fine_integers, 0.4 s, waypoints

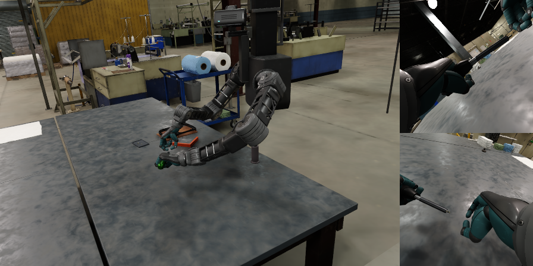R 540 55 104, -5 35 -94, 98 -16 -12, 1, tips 18 35 106, 18 60 108, 7 43 74, -10 40 66. L 610 233 91, 70 -8 -71, -68 26 -69, 0, tips 35 -64 103, 20 -37 68, 5 -37 67, -9 -33 62. Base. Camera 503 1555 772, -8 -93 -36, -99 12 -8
54033,5540,10444,-21701,-18066,-2626,146,1754,3494,10622,1813,5972,10827,651,4307,7411,-983,4009,6600,61047,23301,9072,-14761,20001,-6892,0,3523,-6367,10304,1983,-3747,6769,539,-3670,6749,-938,-3347,6173,0,0,0

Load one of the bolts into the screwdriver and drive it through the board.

54054,5520,10445,-21690,-18086,-2612,135,1754,3502,10622,1808,5959,10817,647,4318,7434,-981,4001,6570,61050,23282,9149,-14782,20021,-6865,0,3434,-6451,10285,2072,-4653,5681,640,-4569,5849,-1022,-4058,5394,2,3,-1952
